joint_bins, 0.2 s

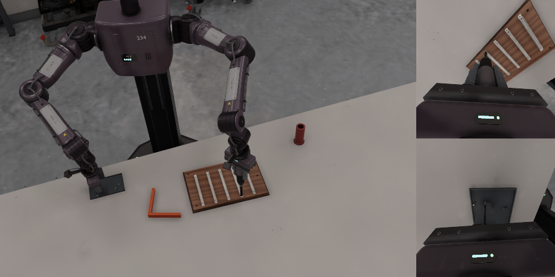R joints 71 38 -96 78 -69 -10 21, 507 -211 775, 0 2 -100, -95 -31 0, 2. L joints 104 41 -127 63 -69 22 73, 588 384 923, 0 0 -100, -64 -77 0, 32. Torso joints 742. Base. Camera 1642 324 2324, -66 -3 -75, 3 100 -7

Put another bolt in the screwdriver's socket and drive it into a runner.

129 129 128 129 127 128 128 0 128 128 128 128 128 128 128 0 128 128 128 128
